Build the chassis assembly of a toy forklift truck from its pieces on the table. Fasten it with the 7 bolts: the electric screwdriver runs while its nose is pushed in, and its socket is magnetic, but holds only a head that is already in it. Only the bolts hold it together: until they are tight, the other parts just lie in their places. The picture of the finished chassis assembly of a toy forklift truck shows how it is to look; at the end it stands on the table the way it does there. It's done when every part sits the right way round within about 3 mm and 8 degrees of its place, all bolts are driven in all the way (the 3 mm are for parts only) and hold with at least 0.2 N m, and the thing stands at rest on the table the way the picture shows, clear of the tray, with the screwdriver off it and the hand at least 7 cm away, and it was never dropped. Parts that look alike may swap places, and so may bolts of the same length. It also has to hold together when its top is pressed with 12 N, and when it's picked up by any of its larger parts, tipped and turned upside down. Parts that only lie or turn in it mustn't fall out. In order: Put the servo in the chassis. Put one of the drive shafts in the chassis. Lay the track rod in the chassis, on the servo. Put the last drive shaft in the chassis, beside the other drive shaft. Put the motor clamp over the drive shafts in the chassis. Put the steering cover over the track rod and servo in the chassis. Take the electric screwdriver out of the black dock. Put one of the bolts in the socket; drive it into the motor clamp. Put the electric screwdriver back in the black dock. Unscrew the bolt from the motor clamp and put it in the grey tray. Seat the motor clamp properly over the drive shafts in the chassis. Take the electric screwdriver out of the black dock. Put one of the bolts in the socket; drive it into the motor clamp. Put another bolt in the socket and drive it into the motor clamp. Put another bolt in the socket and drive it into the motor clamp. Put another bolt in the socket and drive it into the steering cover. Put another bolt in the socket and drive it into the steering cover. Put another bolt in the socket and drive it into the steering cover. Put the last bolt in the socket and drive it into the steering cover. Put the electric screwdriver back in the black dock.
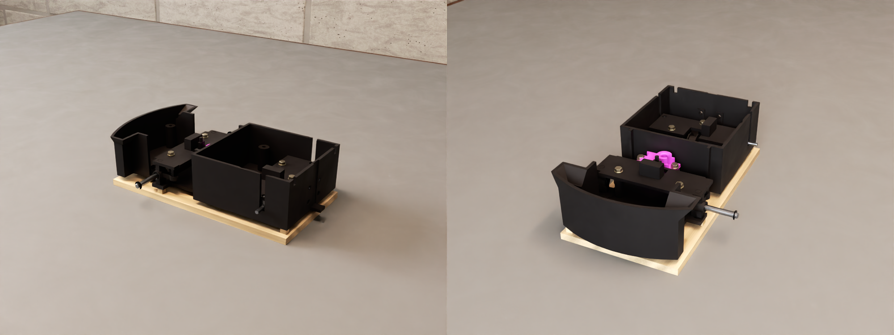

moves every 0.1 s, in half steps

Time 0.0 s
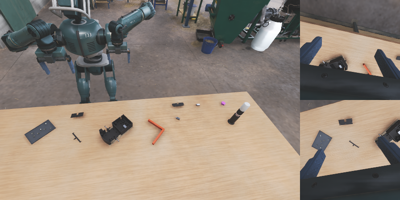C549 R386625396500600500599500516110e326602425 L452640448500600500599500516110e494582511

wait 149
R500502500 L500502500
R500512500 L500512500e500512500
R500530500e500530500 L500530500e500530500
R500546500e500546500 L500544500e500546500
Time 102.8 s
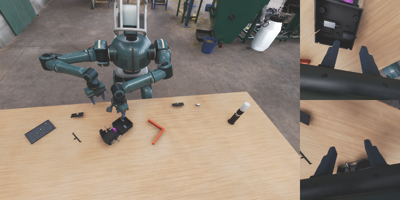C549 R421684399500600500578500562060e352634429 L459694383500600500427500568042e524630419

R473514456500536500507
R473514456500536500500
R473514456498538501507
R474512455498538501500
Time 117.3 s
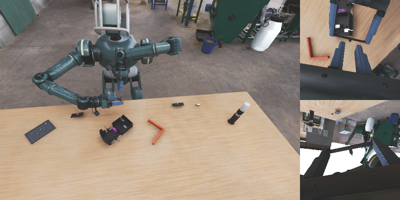C549 R456678400586531541449543575088e343654410 L455664406495585448448542574022e532600436

B500485500
B500492500
hold
hold
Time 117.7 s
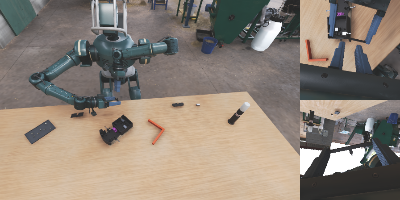C549 R453678399586531541449543575088e338654409 L452664406495585448448542574022e528600436

hold
hold
hold
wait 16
L499502498500500500503
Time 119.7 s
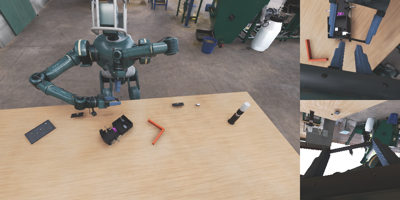C549 R453678399586531541449543575088e339654409 L452664406494585448448542574022e528600436

L499512494
L499522489500500500495
L500532482
L498538479502500499495
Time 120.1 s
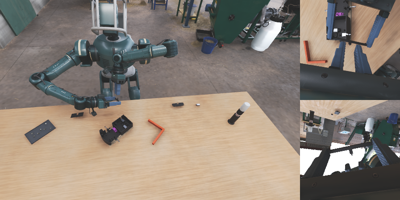C549 R453678399586531541449543575088e339654409 L452670403495585448448542574019e528603433

L496536479502500499496
L494530485
L498522488
L500516491
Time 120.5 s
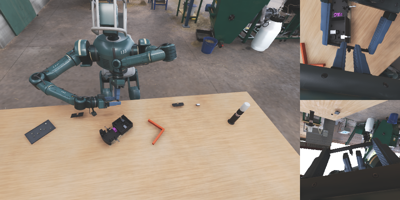C549 R453678399586531541449543575088e338654409 L452676400495586449448542575016e526607430

L500508496
hold
L500500500
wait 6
L500500500500500500493
hold
hold
hold
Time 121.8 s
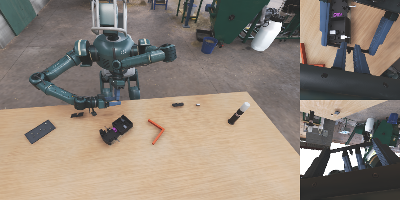C549 R453678399586531541449543575088e339654409 L452676399495586449448542575010e526607430

hold
L500500500500500500497
hold
hold
hold
L500500500500500500497
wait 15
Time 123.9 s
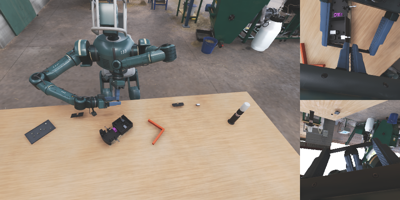C549 R453678399586531541449543575088e339654409 L452676399495586449448542575005e526607430

R500500500500500500514
R500500500500500500509
hold
hold
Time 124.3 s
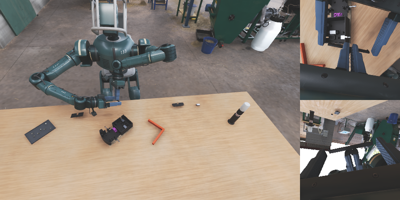C549 R453678399586531541449543575102e339654409 L452676399495586449448542575005e526607430

hold
R491496496
R478492491500500500505
R460486483498500501500
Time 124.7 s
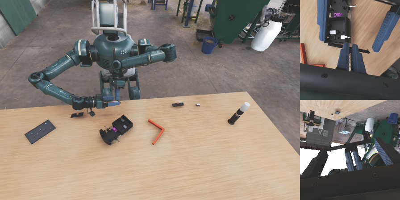C549 R450677398586531541449543574097e337653410 L452676399495586449448542575005e526607430

R444484475498500505500
R440490479494500514500 L499504494503500501500
R444500493490500523500 L499508480507498501500
R451506505486500530500 L499516462514494502500
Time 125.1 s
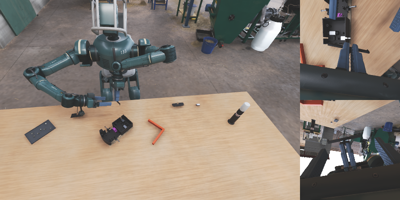C549 R437676395581544539444540572097e331648414 L451678396495588452447539576005e526608429

R453508509483500533500 L497524445520490503500
R453510509483500533500 L496528432524488503500
R452512507483498533500 L495528426527486504500
R451510505483498533500 L495528421529484503500
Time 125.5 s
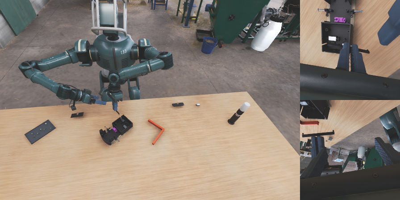C549 R427678397567567532434534567097e327641418 L450684382497595469439522576005e522616424

R449508506484500535500 L495530421530484502500
R450508508484500535500 L496530423530484500500
R450508508483500533500 L494530424527484500500
R450508508483500533500 L493532429524486499500
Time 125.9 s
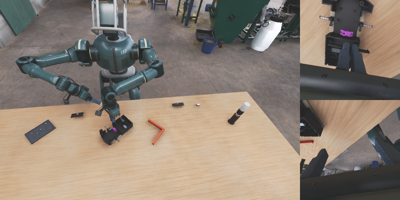C549 R416680398548585523427524564097e324635422 L449690365499600491430505571005e510626417

R449506506482500534500 L494536440521488498500
R449506506483498533500 L496536462513492500500
R450506508484500535500e497476508 L498532483
R450504508484500535500 L500522496
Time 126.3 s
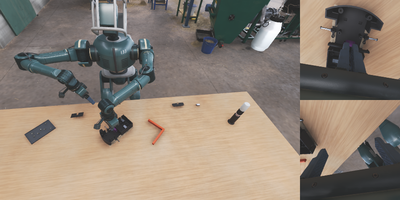C549 R405681400524596511422512562097e323631424 L448698358499600500427499568005e498635414

R450504508483498533500
R451504505485500532500
R457502504488500529500
R471500504490500519500
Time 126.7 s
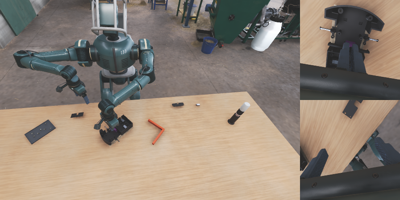C549 R395682401502600501421501561097e323628425 L448698358499600500427500568005e498635414

R486500503496500509500
hold
hold
hold
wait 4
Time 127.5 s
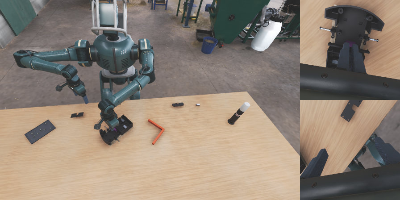C549 R394682401500600500421500561097e323628425 L448698358499600500427500568005e498635414

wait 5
L500506500
L500516500498500501500
L500524500
L502526499
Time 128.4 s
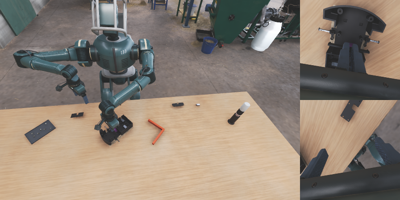C549 R394682401500600500421500561097e323628425 L448700358499600499427500568005e499637414

L502526499
L500524500
L500516500
L500510500
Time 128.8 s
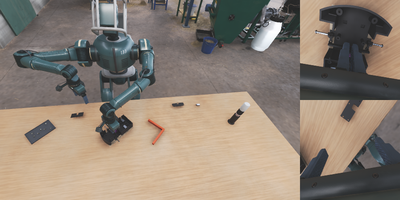C549 R394682401500600500421500561097e323628425 L448706358499600499427500568005e499639414

hold
L501502497
hold
L502500499
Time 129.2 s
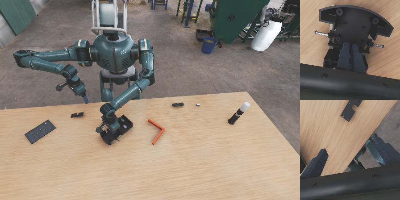C549 R394682401500600500421500561097e323628425 L448706358499600499427500568005e498640414

L501500502498500501500
L501502502
hold
L498502501
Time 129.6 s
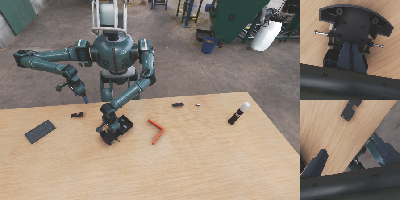C549 R394682401500600500421500561097e323628425 L448706358498600498427500568005e499639414

hold
L497500499
L499500498
L501500497
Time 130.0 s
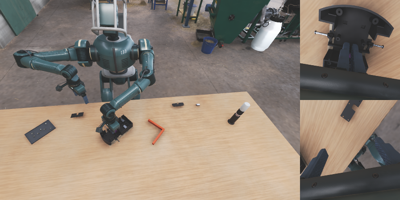C549 R394682401500600500421500561097e323628425 L448707358499600499427500568005e499640414

hold
L500500500
L500502500
hold
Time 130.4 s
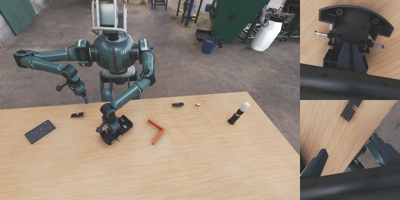C549 R394682401500600500421500561097e323628425 L448707358498600499427500568005e499640414

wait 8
L500502500
L500504500
L500506500
hold
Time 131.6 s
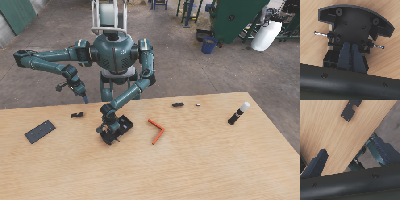C549 R394682401500600500421500561097e323628425 L448707358498600498427500568005e499640414

hold
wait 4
L500504500500500500514
L500504500500500500508
hold
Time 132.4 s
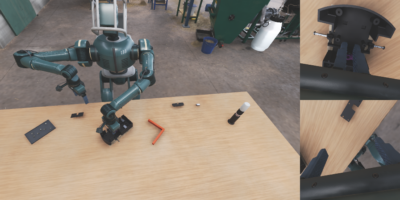C549 R394682401500600500421500561097e323628425 L448708358498600499427500568013e499640414

hold
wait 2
L500496500
L500488500
L499476498
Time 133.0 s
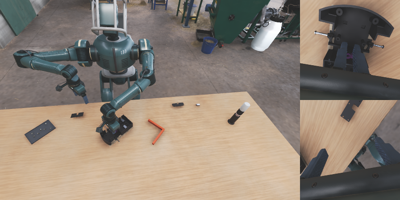C549 R394682401500600500421500561097e323628425 L448706358498600498427500568013e499640414

L499466498
L498458501
L499450503
L499450503
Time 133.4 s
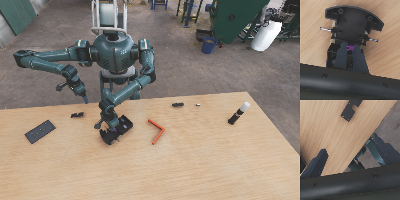C549 R394682401500600500421500561097e323628425 L448696358498600498427500568013e499635414

L499460503
L500478500
L500490500
L500498500
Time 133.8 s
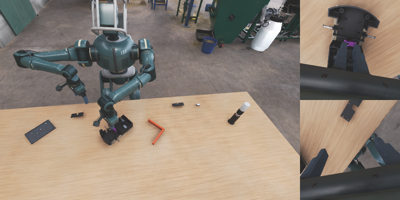C549 R394682401500600500421500561097e323628425 L448692358498600498427500568013e499632415

hold
hold
hold
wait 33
Le498492501
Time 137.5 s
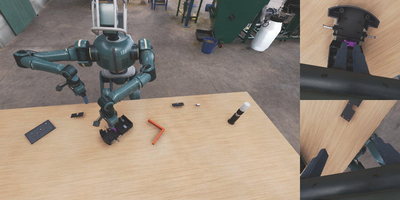C549 R394682401500600500421500561097e323628425 L448692358498600499427500568013e499632415

L512502505
L529502512500504500505
L555502519500506500500
L575502527500510500500
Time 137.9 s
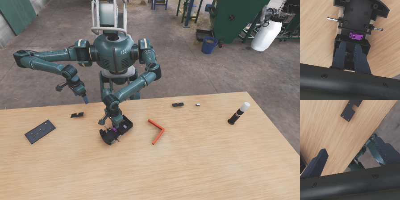C549 R394682401500600500421500561097e323628425 L456693361498600498429500571018e507630416

L590502535500512500500
L598504537502512499500
L601504538502512499500
L600502536502514499505
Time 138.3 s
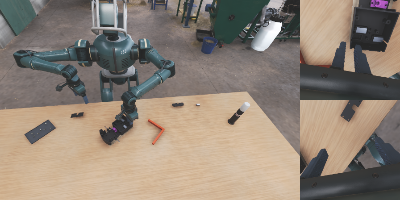C549 R394682401500600500421500561097e323628425 L477693369498600498436500577018e528629422

L599502534502512499500
L599504534502512499500
L599508534502512499500e571500555
L598508537502512499500
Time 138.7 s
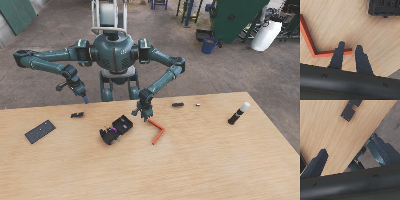C549 R394682401500600500421500561097e323628425 L499694377499600499444500583023e545629433

L600508541502514499500
L598506542500514500500
L597504540500512500505
L598502537502512499504
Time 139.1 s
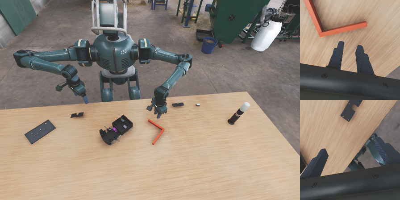C549 R394682401500600500421500561097e323628425 L518695384498600499451500587026e559631448

L597500535501512497500e538504566
L600498536501512497500
L599500539502512499500
L601504538502512499503
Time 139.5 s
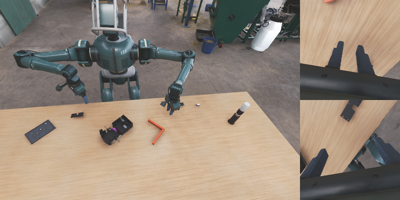C549 R394682401500600500421500561097e323628425 L539695392499600500460500591027e567633462

L602506537500514500500
L601504538500514500505
L599504539502512499500e514508553
L596504538501512497500
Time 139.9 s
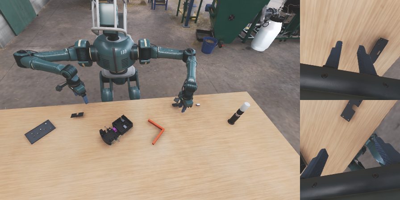C549 R394681401500600500421500561097e323628425 L564696401499600500470500595032e571636475

L596504538499512498500
L599506539500512500500
L599504539502512499500
L599504539502514499505
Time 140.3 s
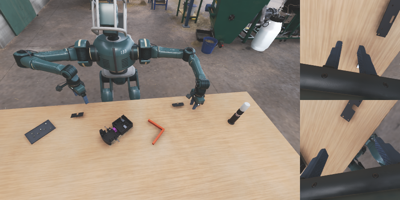C549 R394682401500600500421500561097e323628425 L585697410499600500479499598033e572639483

L593504535499512498500
L589506533499512498497
L569504525502510499500
L545502517502506499500
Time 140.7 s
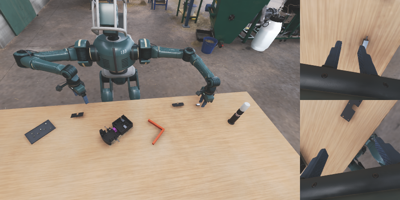C549 R394682401500600500421500561097e323628425 L602698416499600501487499599034e573640485

L522500509
hold
hold
hold
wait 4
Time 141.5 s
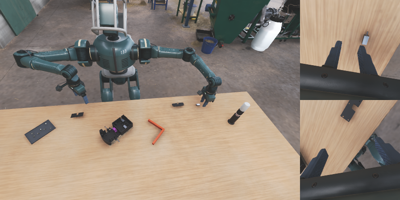C549 R394682401500600500421500561097e323628425 L604698417500600501487499599034e573640485

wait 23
L506500503
L520500512
L538500525500498500500
L558500538500494500500
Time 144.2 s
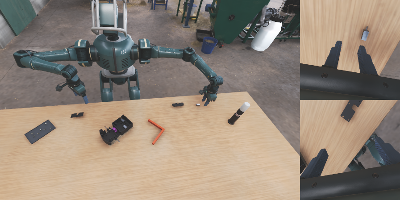C549 R394682401500600500421500561097e323628425 L608698419500600501487499599034e573640486

L571500546500494500500
L575496549500494500500e500494496
L568496544
L550498531499496498500
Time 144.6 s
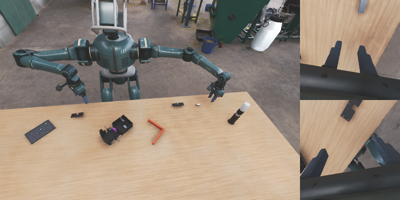C549 R394681401500600500421500561097e323627425 L622698428499600500483500598034e573640484

L529500517
hold
L503500501
L500500500
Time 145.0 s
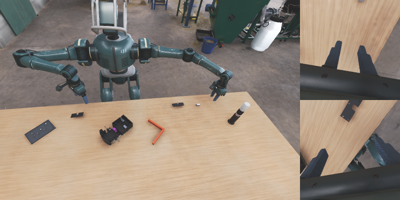C549 R394682401500600500421500561097e323627425 L627698431500600500481500598034e573640483

hold
hold
B500498500
B500493500
B500485500
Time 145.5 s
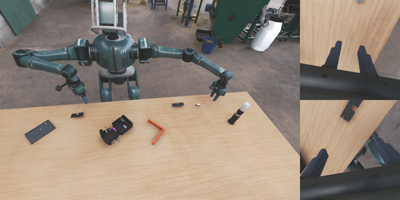C549 R393681401500600500421500561097e321627425 L626698431500600500481500598034e571640483

B500478500
B500472500
B500469500
B500468500
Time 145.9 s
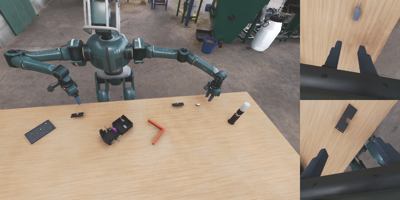C549 R382682399500600500421500561097e310627423 L615698429500600500481500598034e560640481

B500470500
B500474500
B500480500
B500486500
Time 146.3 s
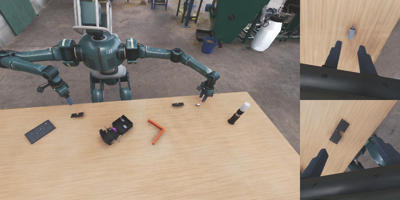C549 R370682397500600500421500561097e299627421 L603698427500600500481500598034e549640479

hold
hold
R503500501
hold
